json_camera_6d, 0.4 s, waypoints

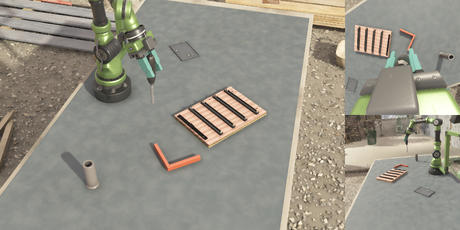R -62 -147 1457, 41 82 40, -54 57 -62, 34. Camera 1203, -2 -75 -66
{"arm": {"position": [-0.062, -0.147, 1.457], "rotation": [0.734, -0.037, -0.678, -0.543, 0.566, -0.620], "gripper": 0.034}}

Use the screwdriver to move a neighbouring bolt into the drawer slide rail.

{"arm": {"position": [0.049, -0.156, 1.503], "rotation": [0.777, -0.085, -0.623, -0.458, 0.603, -0.654], "gripper": 0.000}}
